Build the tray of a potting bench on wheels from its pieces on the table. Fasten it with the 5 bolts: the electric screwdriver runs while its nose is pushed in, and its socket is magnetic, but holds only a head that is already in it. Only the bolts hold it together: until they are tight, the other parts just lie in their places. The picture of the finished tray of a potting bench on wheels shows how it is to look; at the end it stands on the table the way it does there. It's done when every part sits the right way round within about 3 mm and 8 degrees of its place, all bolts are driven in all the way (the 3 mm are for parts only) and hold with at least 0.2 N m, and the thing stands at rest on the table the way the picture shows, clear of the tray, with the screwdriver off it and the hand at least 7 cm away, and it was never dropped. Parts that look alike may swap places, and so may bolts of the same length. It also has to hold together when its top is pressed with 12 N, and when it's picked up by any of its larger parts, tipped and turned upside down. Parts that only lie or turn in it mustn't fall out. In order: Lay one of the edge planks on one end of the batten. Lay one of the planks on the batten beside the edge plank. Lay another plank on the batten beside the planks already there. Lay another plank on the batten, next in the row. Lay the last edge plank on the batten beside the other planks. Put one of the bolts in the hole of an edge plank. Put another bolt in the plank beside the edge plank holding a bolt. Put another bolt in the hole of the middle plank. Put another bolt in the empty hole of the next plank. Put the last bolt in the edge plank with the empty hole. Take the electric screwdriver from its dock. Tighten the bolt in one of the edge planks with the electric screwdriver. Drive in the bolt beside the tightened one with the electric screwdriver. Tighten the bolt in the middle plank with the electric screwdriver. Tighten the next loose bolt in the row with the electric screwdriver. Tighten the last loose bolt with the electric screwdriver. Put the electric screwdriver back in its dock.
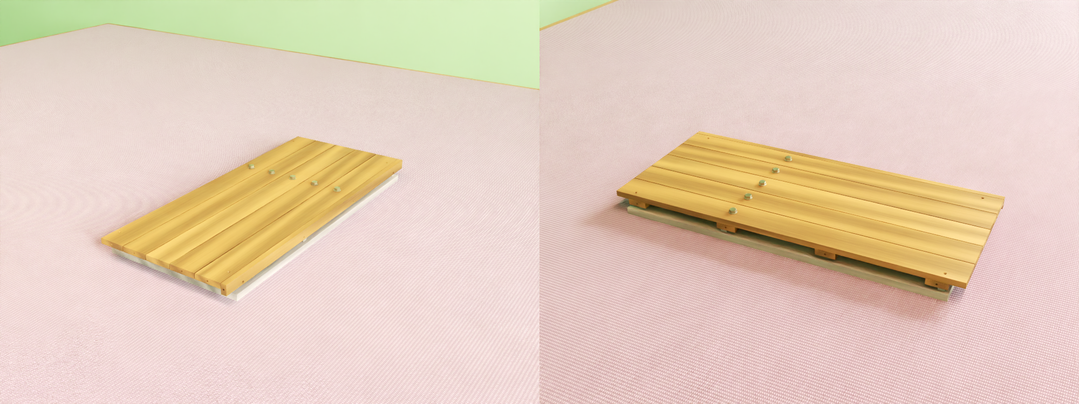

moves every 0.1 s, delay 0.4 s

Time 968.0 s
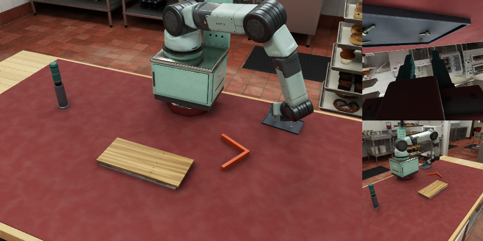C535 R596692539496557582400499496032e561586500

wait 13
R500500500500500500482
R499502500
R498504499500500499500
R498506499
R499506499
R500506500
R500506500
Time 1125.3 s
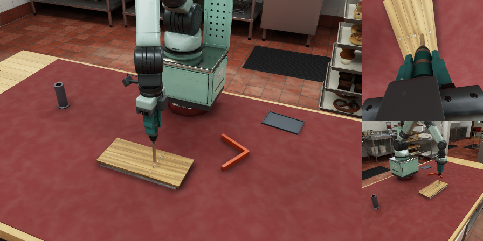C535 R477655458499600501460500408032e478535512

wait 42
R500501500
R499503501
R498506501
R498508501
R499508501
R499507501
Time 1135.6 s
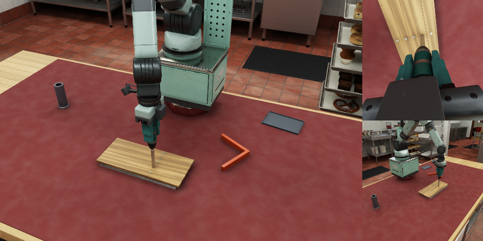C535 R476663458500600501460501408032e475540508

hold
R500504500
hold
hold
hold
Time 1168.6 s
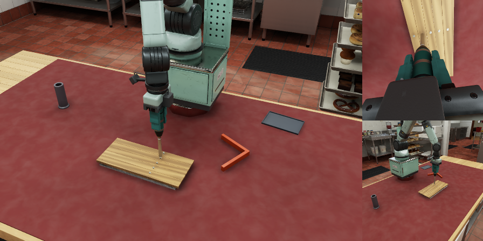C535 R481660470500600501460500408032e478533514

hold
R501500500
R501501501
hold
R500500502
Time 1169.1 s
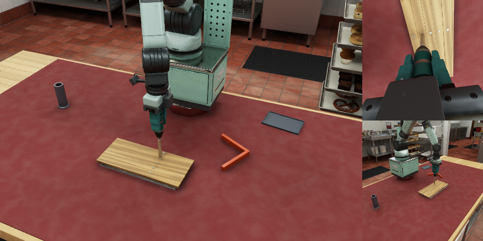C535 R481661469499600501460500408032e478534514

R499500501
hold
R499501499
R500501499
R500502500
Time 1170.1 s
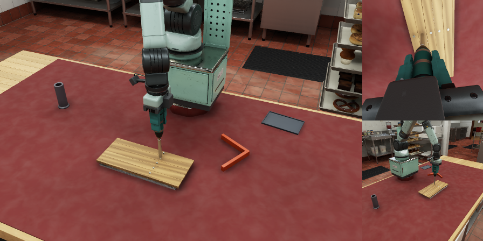C535 R481661470500600501460501408032e478534513

hold
hold
hold
hold
hold
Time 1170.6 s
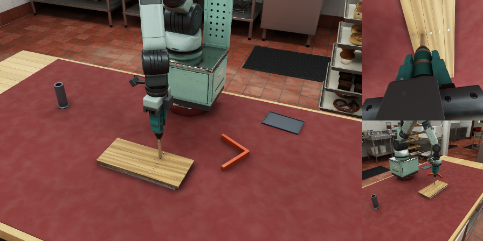C535 R481662470500600501460501408032e478534513

Re495503499
hold
R500503500
R500504500
R500504501
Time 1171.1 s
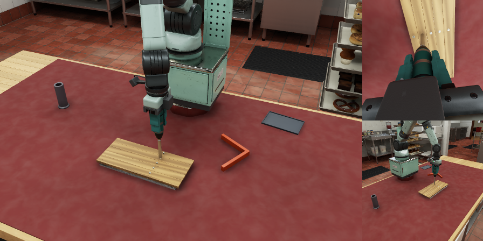C535 R481662470499600501460501408032e477534513

hold
hold
R500504500
hold
hold
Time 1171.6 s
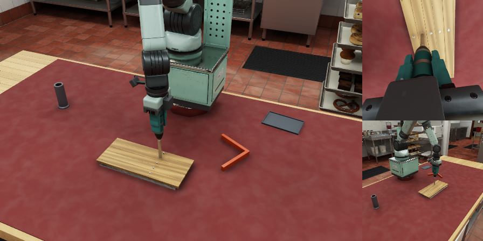C535 R481662470500600501460501408032e477535513

hold
hold
hold
hold
hold
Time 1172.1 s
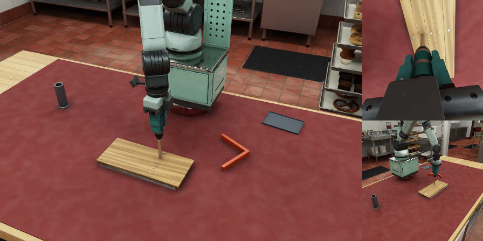C535 R481663470500600501460501408032e477535513

R500504500
hold
hold
hold
hold
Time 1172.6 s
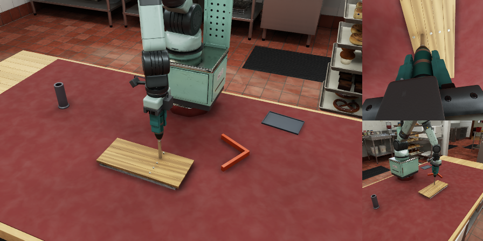C535 R481663470500600501460501408032e477535513

hold
hold
R500504500
hold
hold
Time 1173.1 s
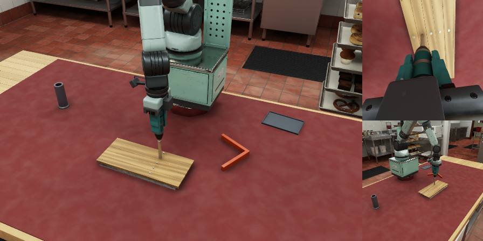C535 R481663470500600501460501408032e476535513

hold
hold
R500504500
hold
hold
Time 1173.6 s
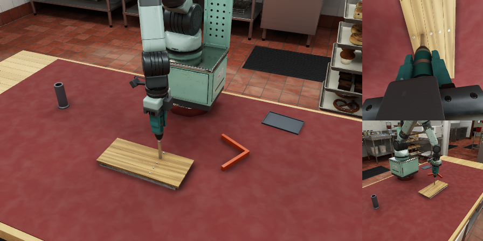C535 R481663470500600501460501408032e476535512

hold
hold
hold
hold
hold
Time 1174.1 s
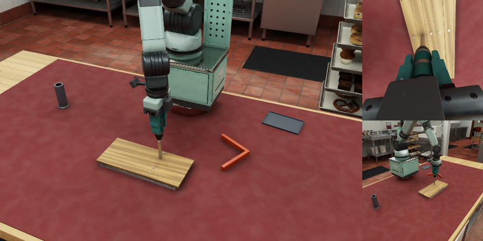C535 R481663470500600501460501408032e476535512

hold
hold
hold
hold
hold
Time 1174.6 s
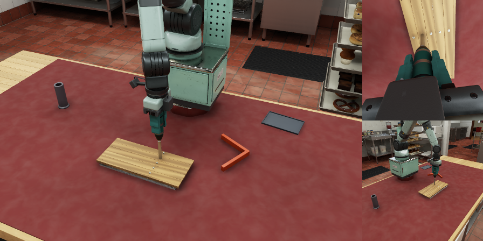C535 R481663470500600501460501408032e476535512

R500504500
hold
hold
hold
hold
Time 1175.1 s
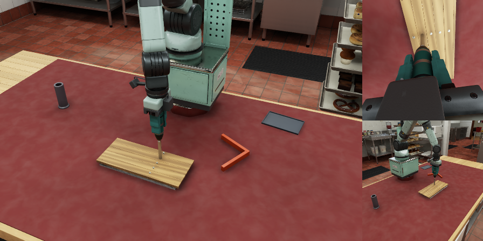C535 R481663470500600501460501408032e476535512

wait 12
R501503500
R502501499500500502500
R505500498502500504500
R510501496504500508500
R515503494505500512500
R518504493506500514500
R518505493507500514500
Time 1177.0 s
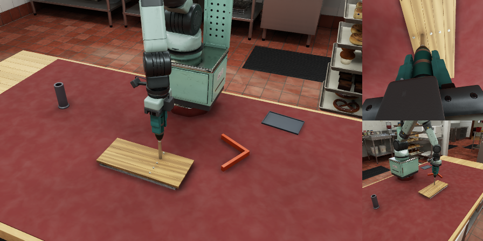C535 R482663469496600503460501408032e479535511

R518506493506500515500
R518506493506500515500
R515506493505500512500
R513506494505499510500
R510504495503500507500
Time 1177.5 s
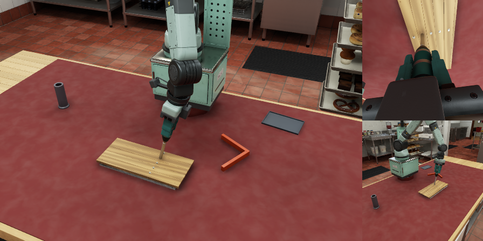C535 R490664466471595513460500408032e500540502

R508502496502500505500
R505500498
R503498498
R501496499499500499500
R500494500499500498500
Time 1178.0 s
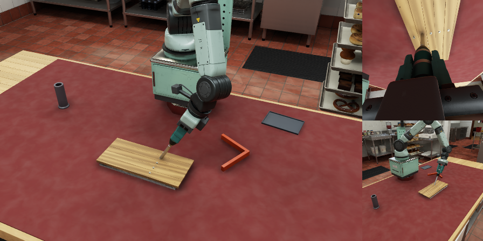C535 R496666463455587520460500409032e511548496

R496490502498500495500
R493487504496500492500
R488485508495500488500
R485485513493500484500
R483486517492500482500
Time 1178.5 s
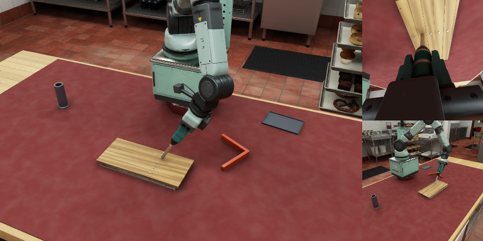C535 R496664463459589518460500408032e509545497

R483487519492500481500
R484488518493500483500
R487490515495500486500
R491493510496500491500
R494496506497500494500
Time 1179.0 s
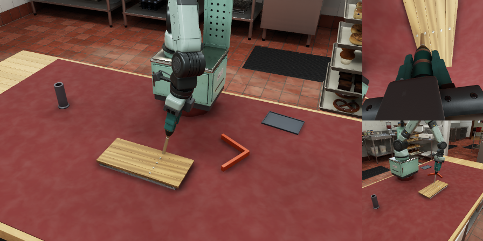C535 R489657470484599507460500408032e492532512

R498498503
hold
R500499500
hold
hold
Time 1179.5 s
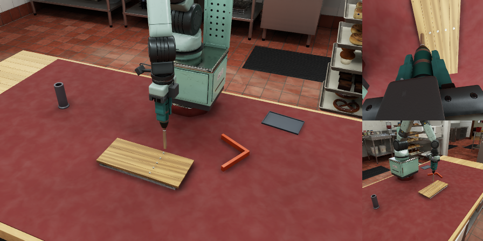C535 R485655475500600500460500408032e481528520

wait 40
R500500500
R499502501
R497505502
R496507502
R496508502
R498508502
R499507501
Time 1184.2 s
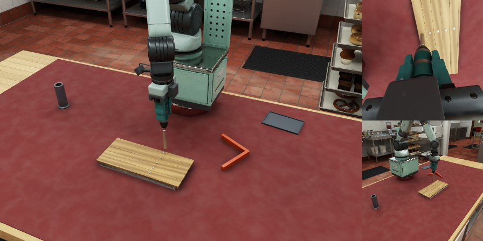C535 R485655475500600500460500408032e481529520

R499505500
R499504500
R500503500
hold
R500500500
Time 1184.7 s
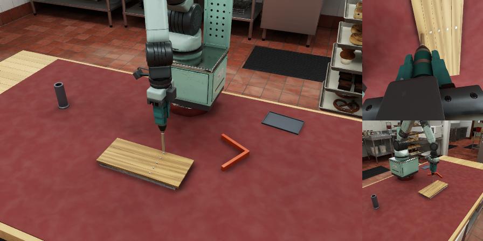C535 R483660476500600501460501408032e480531517

R500500499
hold
R501500499
R501500500
R501500501
